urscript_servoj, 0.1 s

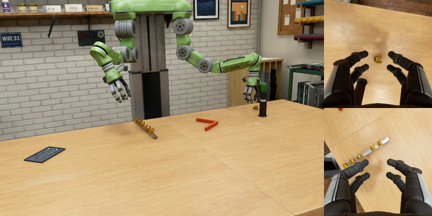R joints 32 -14 96 21 72 -129 51, 507 -334 954, 21 36 -91, 87 -50 0, 41, tips 19 -29 146, 18 29 146, -18 28 147, -18 -29 147. L joints 43 3 43 56 46 -127 -82, 427 514 819, 3 0 -100, -10 99 0, 45, tips 19 31 146, 18 -31 147, -18 -30 147, -18 31 147. Torso joints 710. Base. Camera 1864 -638 1242, -91 34 -25, 36 93 -5
servoj([0.5505, -0.2440, 1.6842, 0.3682, 1.2594, -2.2544, 0.8841]) # right
rq_move(171) # right
set_thumb([0.019, -0.029, 0.146]) # right
set_index([0.018, 0.029, 0.146]) # right
set_middle([-0.018, 0.028, 0.147]) # right
set_ring([-0.018, -0.029, 0.147]) # right
servoj([0.7530, 0.0587, 0.7526, 0.9856, 0.8075, -2.2138, -1.4278]) # left
rq_move(164) # left
set_thumb([0.019, 0.031, 0.146]) # left
set_index([0.018, -0.031, 0.147]) # left
set_middle([-0.018, -0.030, 0.147]) # left
set_ring([-0.018, 0.031, 0.147]) # left
set_torso([0.710])
set_base([0.000, 0.000, 0.0000])

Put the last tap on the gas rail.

set_middle([-0.018, 0.029, 0.147]) # right
set_ring([-0.018, -0.029, 0.146]) # right
servoj([0.7521, 0.0610, 0.7358, 0.9864, 0.7937, -2.1919, -1.4409]) # left
set_middle([-0.018, -0.030, 0.146]) # left
set_ring([-0.018, 0.030, 0.147]) # left
set_base([0.000, 0.000, 0.0003])
